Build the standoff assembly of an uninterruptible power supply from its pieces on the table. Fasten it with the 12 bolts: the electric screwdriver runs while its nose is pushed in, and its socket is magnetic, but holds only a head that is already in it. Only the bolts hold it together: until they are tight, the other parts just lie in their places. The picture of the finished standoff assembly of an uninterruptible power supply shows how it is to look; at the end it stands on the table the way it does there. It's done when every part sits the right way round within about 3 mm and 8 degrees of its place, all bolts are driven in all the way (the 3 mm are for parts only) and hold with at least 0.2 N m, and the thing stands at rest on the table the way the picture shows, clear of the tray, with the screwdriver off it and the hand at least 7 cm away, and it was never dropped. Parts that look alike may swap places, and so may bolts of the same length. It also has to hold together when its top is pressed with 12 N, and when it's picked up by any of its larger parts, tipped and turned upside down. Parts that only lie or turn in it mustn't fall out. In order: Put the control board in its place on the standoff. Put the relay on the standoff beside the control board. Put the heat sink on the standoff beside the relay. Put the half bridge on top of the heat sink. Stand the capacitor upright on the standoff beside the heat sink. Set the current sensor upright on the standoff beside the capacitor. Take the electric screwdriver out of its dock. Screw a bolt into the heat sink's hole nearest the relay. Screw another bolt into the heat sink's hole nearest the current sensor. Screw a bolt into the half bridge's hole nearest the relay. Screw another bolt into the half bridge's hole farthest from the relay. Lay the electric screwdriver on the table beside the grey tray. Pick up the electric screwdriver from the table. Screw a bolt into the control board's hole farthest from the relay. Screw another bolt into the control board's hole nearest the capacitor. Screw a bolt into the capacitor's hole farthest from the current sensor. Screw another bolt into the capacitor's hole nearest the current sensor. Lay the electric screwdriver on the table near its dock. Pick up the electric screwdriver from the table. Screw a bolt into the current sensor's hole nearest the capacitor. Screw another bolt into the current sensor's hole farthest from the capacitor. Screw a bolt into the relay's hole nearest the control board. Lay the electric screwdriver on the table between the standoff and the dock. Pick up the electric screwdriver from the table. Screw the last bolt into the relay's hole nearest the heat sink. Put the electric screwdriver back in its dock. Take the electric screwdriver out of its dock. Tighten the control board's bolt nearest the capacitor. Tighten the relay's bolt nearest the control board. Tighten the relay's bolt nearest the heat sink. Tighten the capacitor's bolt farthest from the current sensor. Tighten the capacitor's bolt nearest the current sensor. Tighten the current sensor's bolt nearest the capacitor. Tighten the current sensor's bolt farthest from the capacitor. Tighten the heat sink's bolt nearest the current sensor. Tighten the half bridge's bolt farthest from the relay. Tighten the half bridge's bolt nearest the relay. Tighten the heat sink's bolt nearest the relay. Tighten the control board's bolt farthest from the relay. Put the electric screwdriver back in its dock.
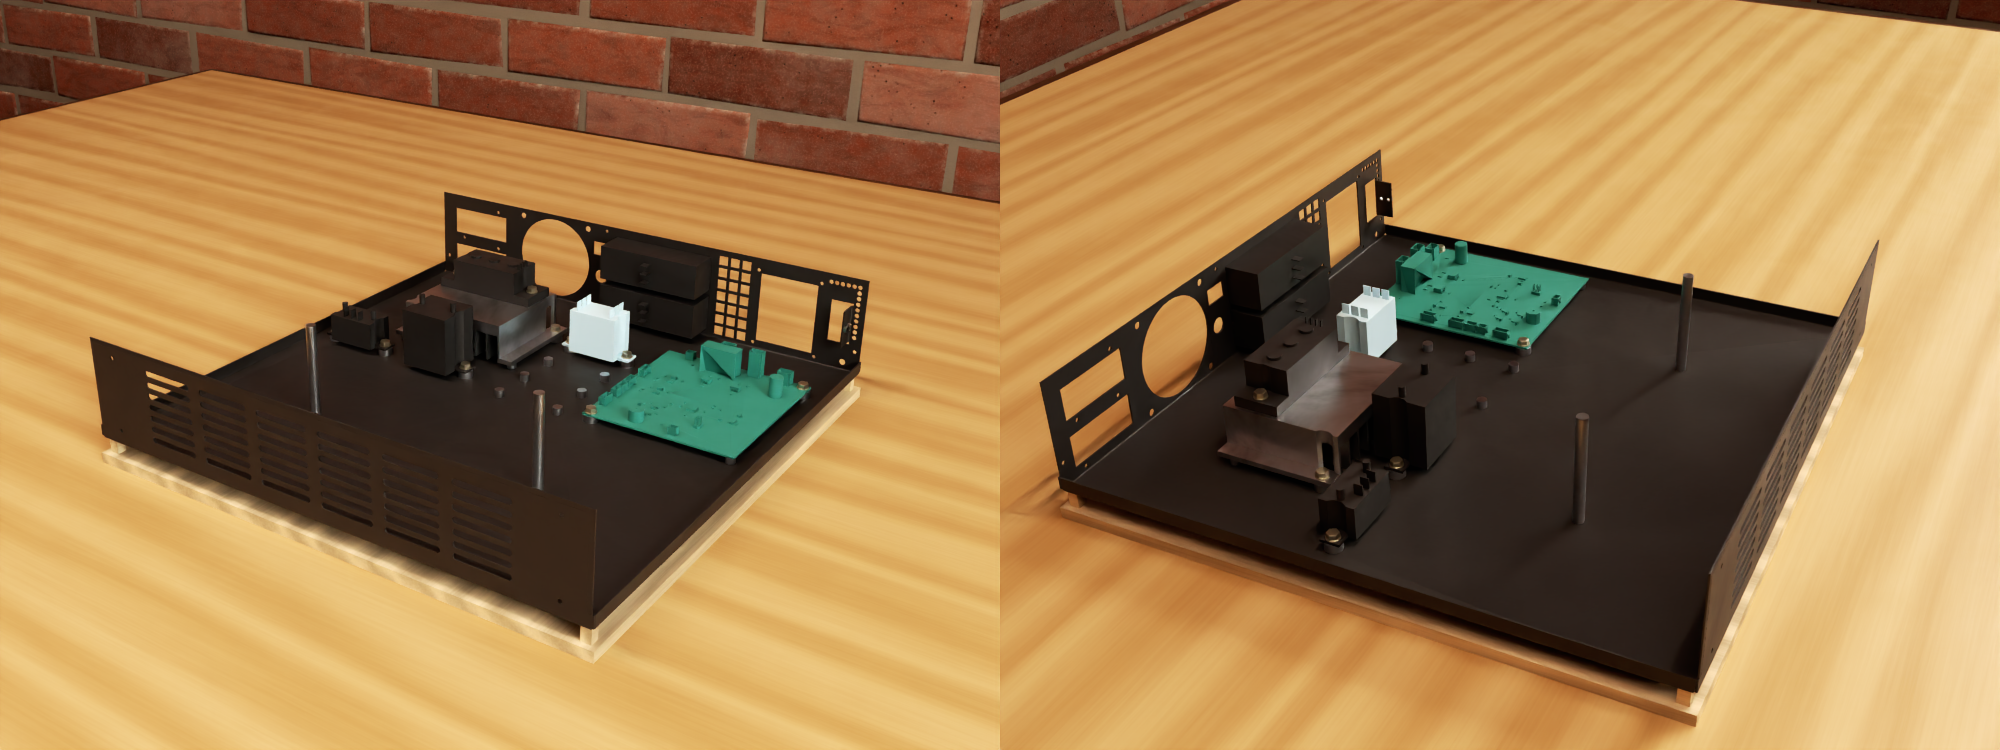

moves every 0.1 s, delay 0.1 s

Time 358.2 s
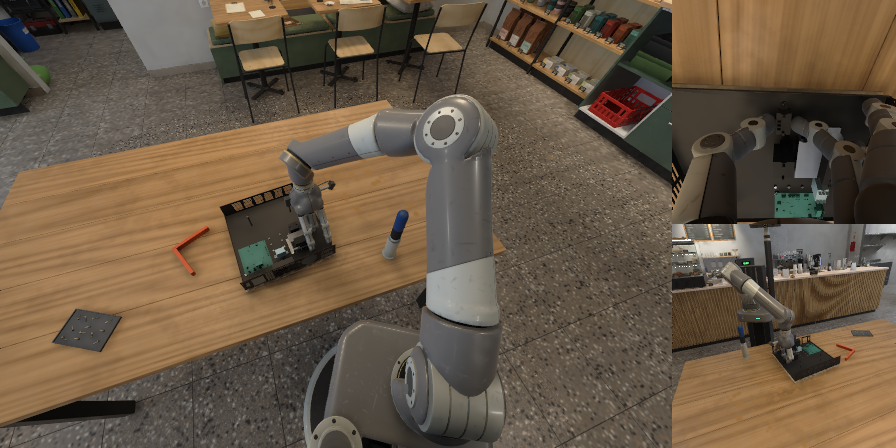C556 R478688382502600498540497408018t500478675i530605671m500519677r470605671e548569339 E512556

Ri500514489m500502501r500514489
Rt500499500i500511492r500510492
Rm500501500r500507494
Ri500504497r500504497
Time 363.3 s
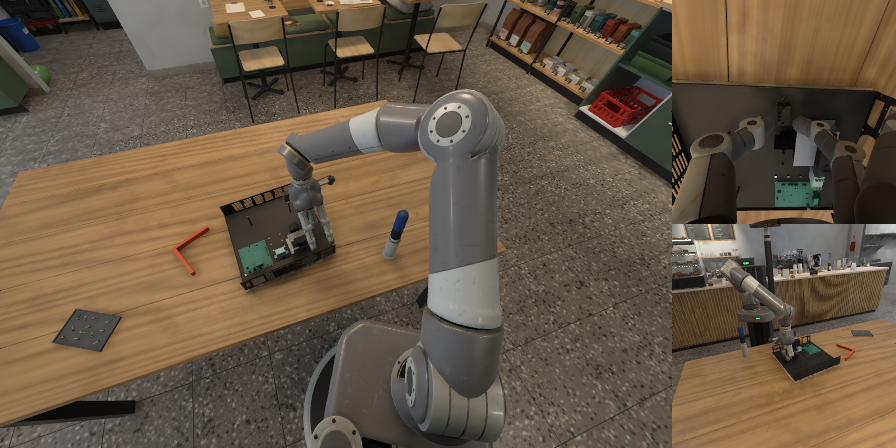C556 R477681382502600498540498408022t500476676i530623658m500521678r470624657e549565336 E512556

R500480500
R500487499
R500494500
hold
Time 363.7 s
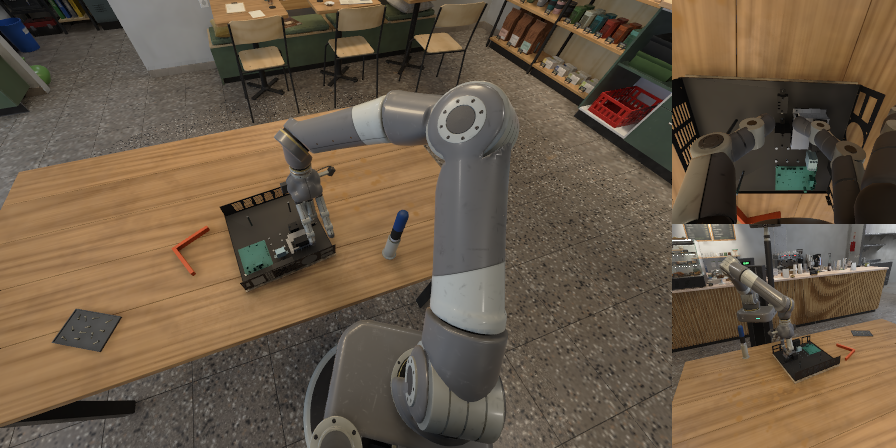C556 R477672382502600498540498408022t500476676i530623658m500521678r470624657e549560333 E512556

hold
hold
hold
Rt500493503i500499501m500507502r500497503
Rt500475507i500489508m500524505r500488510
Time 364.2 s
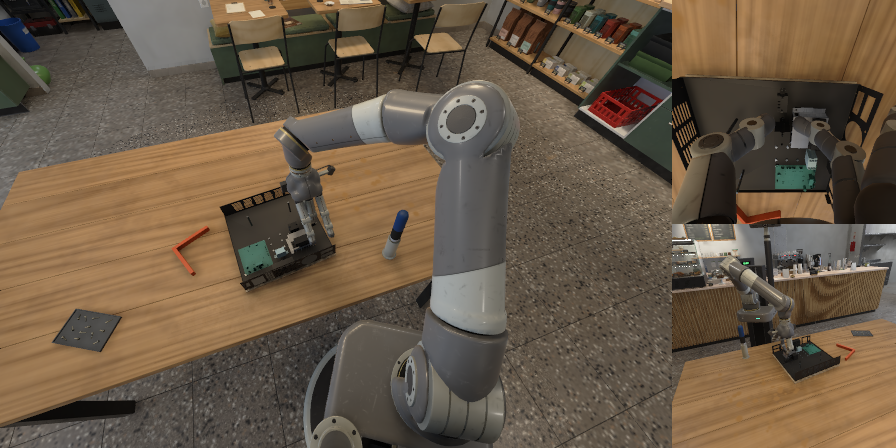C556 R477672382502600498540497408023t500476676i530623658m500522678r470624657e549560333 E512556

Rt500451506i500482513m500548505r500476517
Rt500443500i500475516m500552502r500471518
Rt500450494i500477513m500541496r500476513
Rt500470493i500483508m500527494
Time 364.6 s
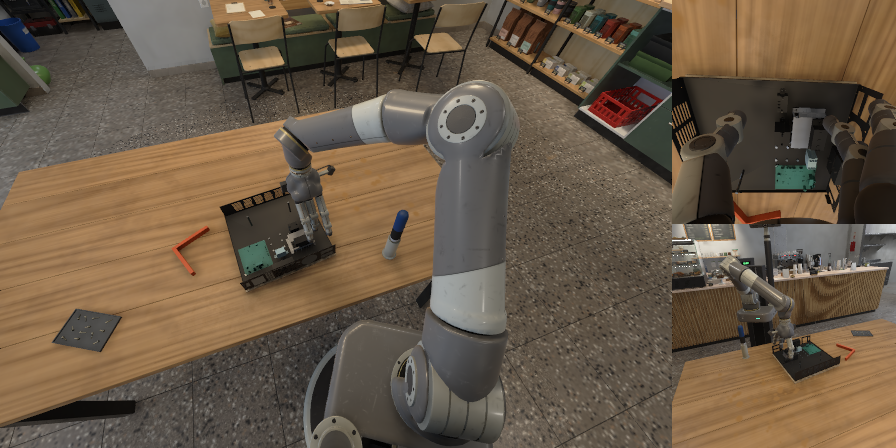C556 R477672382502600498540497408118t500429682i530603673m500571684r470600674e549560333 E512556

Rt500485495m500515495
hold
hold
hold
